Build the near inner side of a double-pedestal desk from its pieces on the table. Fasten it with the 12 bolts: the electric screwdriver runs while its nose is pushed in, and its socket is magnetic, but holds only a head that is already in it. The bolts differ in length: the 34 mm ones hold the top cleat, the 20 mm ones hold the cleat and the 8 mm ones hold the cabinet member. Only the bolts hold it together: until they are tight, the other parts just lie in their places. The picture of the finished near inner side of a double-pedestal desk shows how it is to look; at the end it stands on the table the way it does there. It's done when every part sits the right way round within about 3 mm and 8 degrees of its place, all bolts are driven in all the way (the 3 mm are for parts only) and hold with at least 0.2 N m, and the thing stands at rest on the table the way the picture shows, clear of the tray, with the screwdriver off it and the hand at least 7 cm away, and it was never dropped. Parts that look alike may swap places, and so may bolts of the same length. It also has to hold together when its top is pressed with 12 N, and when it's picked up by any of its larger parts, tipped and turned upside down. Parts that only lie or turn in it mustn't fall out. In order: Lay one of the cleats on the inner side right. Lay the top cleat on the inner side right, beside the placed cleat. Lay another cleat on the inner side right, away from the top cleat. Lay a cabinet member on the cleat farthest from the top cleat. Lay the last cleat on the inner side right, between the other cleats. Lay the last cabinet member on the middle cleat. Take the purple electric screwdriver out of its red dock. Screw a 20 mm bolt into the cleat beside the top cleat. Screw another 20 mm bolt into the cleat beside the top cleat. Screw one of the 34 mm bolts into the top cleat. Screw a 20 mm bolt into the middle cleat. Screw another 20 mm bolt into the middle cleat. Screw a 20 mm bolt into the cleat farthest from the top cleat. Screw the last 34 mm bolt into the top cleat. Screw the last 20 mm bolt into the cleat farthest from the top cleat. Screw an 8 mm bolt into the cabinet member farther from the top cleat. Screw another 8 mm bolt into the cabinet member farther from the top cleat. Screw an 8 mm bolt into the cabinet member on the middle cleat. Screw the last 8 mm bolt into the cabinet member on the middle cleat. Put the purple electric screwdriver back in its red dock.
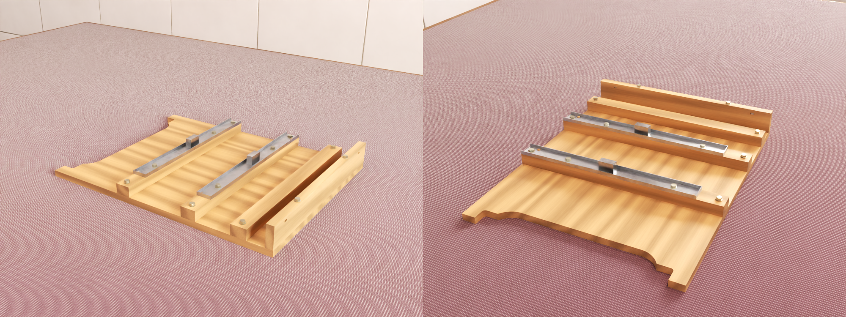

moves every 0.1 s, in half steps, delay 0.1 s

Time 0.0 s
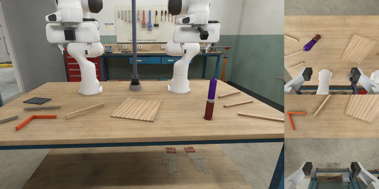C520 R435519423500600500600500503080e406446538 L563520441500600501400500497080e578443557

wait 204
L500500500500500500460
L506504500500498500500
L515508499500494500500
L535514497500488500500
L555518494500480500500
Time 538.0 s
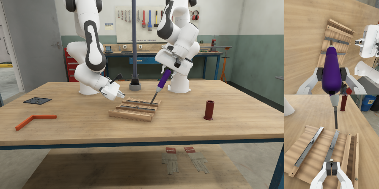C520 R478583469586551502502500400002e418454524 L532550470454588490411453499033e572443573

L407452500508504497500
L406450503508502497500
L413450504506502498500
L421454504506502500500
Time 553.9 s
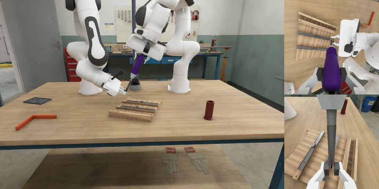C520 R481577470586551503503500400010e416452527 L500533471458591499409458497033e569443570

R483490499
R470488500503502501500
R458486502503504503500 L496500501
R442490503506506506500 L482502504503502490500
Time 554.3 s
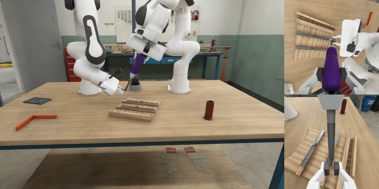C520 R475575470585552502502501400009e413450531 L500533471457590499410457497033e569443570

R432498506511508509500 L461502509505504490500
R418512509517514513500 L439508514505504484500
R411518511522518516500 L420514521505502477500
R407522513523520518500 L410520522503502472500
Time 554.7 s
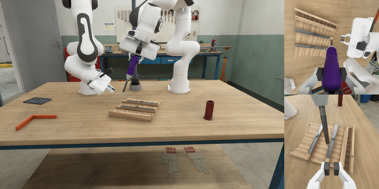C520 R459576472581559500491512401009e409448535 L488535473470595504405470497033e567443563

R407522513523520518500 L410522520500502470500
R406522515524522519500 L417528518499500473500
R404520516522522520500 L425530517496500476500
R402520517522522520500 L446532514494500481500
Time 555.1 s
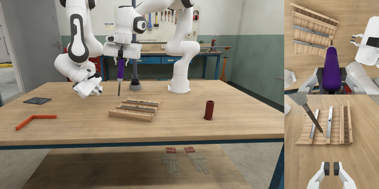C520 R439581475572569499473526407009e404446538 L471541477492600503400492497033e563448545

R401520519521522518500 L463532510494500487500
R403518520521524518500 L482524504498500494500
R405518524519526519500 L494516500
R403518527519526519500
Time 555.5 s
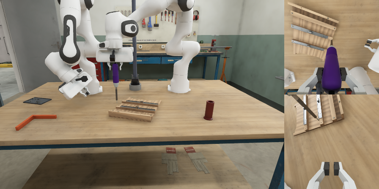C520 R418584479562578498454534418009e400445541 L466547478499600500400499497033e560451539

R403516531519526519500
R405516532519526519500 L500498500
R410516533517526519500
R410518535517526519500 L501498502499500498500
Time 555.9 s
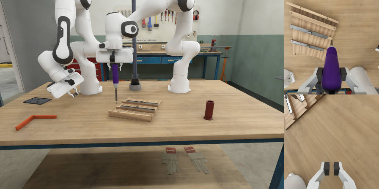C520 R399588486552586497435537434009e396445543 L466547478498600501400498497033e560451539

R408516534515528518500
R408512534515528518500
R408510534515528518500
R409508535515530518500
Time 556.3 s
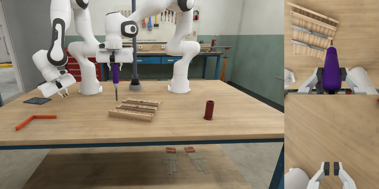C520 R382590492542591497421535450009e394445544 L466547479499600500400499497033e560451539

R409510537515530518500
R409510537513530519500
R411514537510530518500
R412512539510530518500
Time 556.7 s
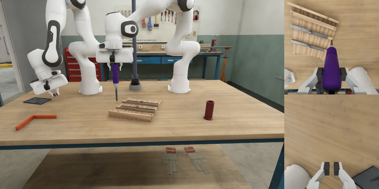C520 R361592500529596498407527475009e389445544 L466547479499600500400499497033e560451539

R412512540510530518500
R412510540508532518500
R414510544508532518500
R414510544508532518500
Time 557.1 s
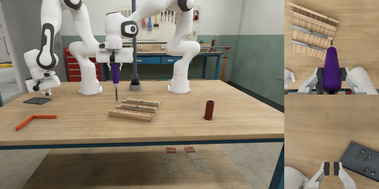C520 R343594509517599499401517498009e384447541 L466547479499600500400499497033e560451539

R416512546506532519500
R424512543506530517500
R433514540505528515500
R445518531505522513500
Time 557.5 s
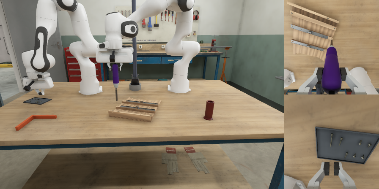C520 R327597518506600501402505521009e379450536 L466547479499600500400499497033e560451539

R459522522501516510500
R477520514
R492516507501502502500
R498510501
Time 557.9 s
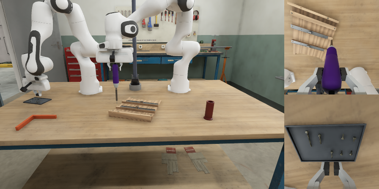C520 R322601522502600501404501528009e374453531 L466547479499600500400499497033e560451539

R500504500
R500500500
hold
hold
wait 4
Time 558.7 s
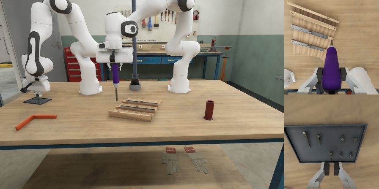C520 R322601522501600502404501528009e374454530 L466547479499600500400499497033e560451539

hold
hold
hold
hold
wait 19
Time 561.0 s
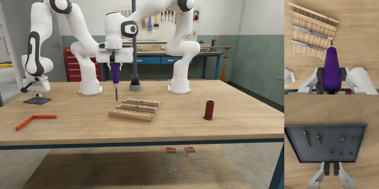C520 R322601522501600502404501528009e374454530 L466547479499600500400499497033e560451539

hold
hold
hold
hold
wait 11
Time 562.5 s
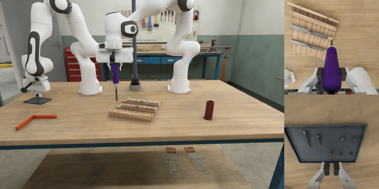C520 R322601522501600502404501528009e374454530 L466547479499600500400499497033e560451539

hold
hold
hold
hold
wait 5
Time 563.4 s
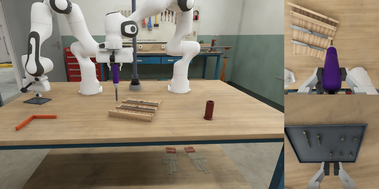C520 R322601522501600502404501528009e374454530 L466547479499600500400499497033e560451539

hold
hold
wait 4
R500502500501502502500 L500502500
R502506499 L502504499
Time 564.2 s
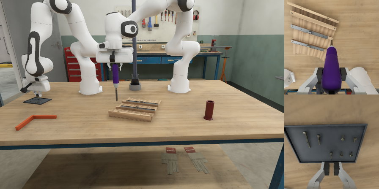C520 R322601522501600502404501528009e374454530 L466547479499600500400499497033e560451539

R502512499 L502508499
R500514500 L502508499
R500516500500502500500 L503510501
R500516500 L502508499
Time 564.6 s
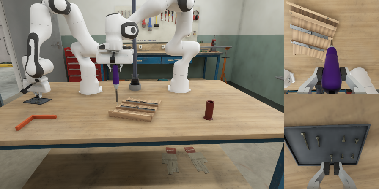C520 R322604522500600502404500529009e372456528 L467549478499600500400499497033e560451538

R500514500 L500508500
R500510500 L500508500
R500506500 L500506500
L500504500
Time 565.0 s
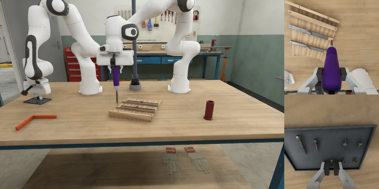C520 R322606522501600502404500529009e370457527 L467551478499600500400499497033e560452537

L500502500
R500500500500500500491
L500500500
hold
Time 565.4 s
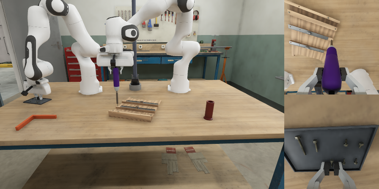C520 R322606522501600502404500529009e370458527 L467552478499600500400499497033e560452537

hold
hold
hold
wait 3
Re513506481 Le491498511
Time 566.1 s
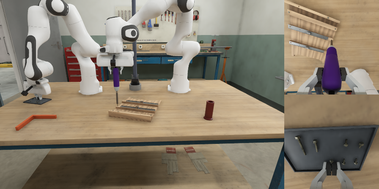C520 R322606522501600502404500529002e370458527 L467552478499600500400499497033e560452537

hold
hold
R501502502
hold
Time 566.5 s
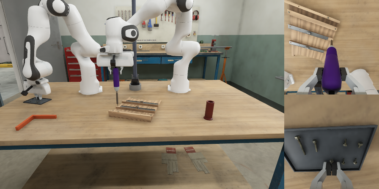C520 R322606522501600502404500529002e371458524 L467552478499600500400499497033e558452538

hold
hold
R500500500
hold
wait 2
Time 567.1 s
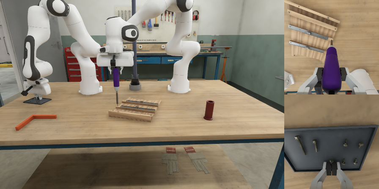C520 R322606522501600502404500529002e371458524 L467552478499600500400499497033e558452538

hold
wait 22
R500498500
R500494500 L500500500
R501484497 L500504500
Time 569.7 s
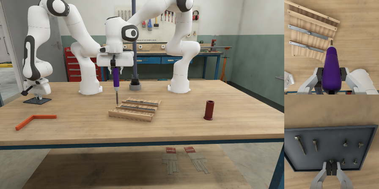C520 R322606522501600502404500529002e372458525 L467552478499600500400499497033e558452538

R502474495498498501500 L500510500
R510466486497494499500 L500512500
R519466476496488495500 L502512499
R533470461494480489500 L502510499
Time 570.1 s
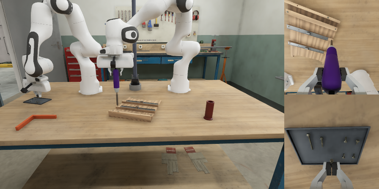C520 R324600519502600500403502525002e377453530 L467555479499600500400499497033e558452537

R545478453493474486500 L502510499
R553484446492470484500 L501510502
R557484445490468484500 L501510502
R559484444489468485500
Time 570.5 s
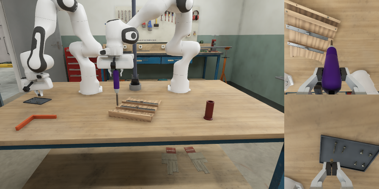C520 R333596510512599497401512507002e381450534 L467555479499600500400499497033e558453537

R562486447486470484500
R564486446488470483500 L502508499
R563484445486468484500
R565486448486468484500
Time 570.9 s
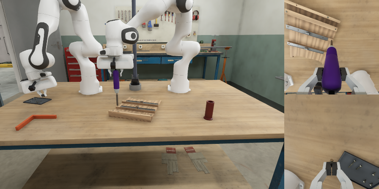C520 R346593498524597493404522483002e385448538 L467556479499600500400499497033e558453536

R566488452486470484500
R569488455486470484500 L500508500
R570486457484470484500
R569484460484470484500 L502508499
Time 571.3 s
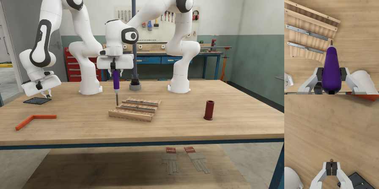C520 R362590487538592490415530456002e388447539 L466556479500600501400500497033e558453536

R571484459484470484500 L502510499
R572484463484470484500
R576486468482472485500
R576486470482472485500 L502508499
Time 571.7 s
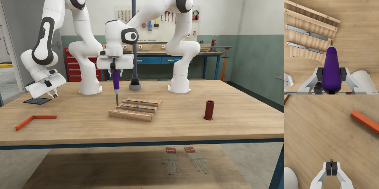C520 R375587481548587489429532438002e390447539 L466556478500600501400500497033e558453536

R576484470482472485500
R577482472482472483500
R576480474482472483500
R578480475482472483500
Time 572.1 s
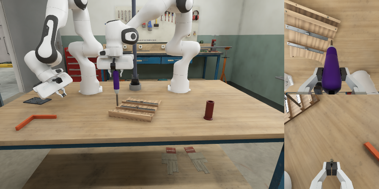C520 R394583474561578490449529419002e394446538 L467556478499600501400499497033e558453536

R578478475482474483500 L502510499
R579480477482474483500
R578480480479474482500
R578482486479474482500 L503508501
